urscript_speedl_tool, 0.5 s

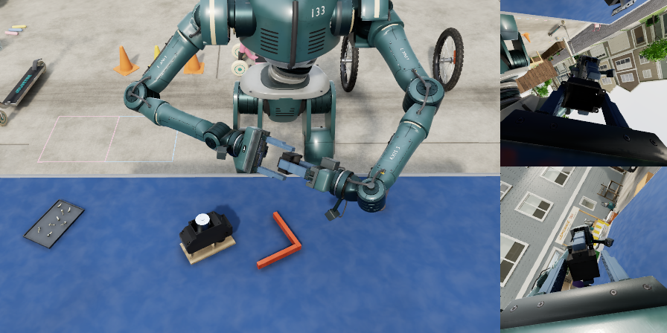R 78 781 766, 81 -10 -57, -28 80 -53, 63. L 93 784 764, -82 9 57, -50 -59 -63, 63. Base. Camera 1035, -1 72 69, 100 1 0

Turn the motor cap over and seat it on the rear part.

speedl(in_tool([0.000, 0.000, 0.000, 0.00, 0.00, 0.00]), a=5) # right
rq_move(124) # right
speedl(in_tool([0.000, 0.000, 0.000, 0.00, 0.00, 0.00]), a=5) # left
rq_move(121) # left
set_base([0.000, 0.000, 0.000])
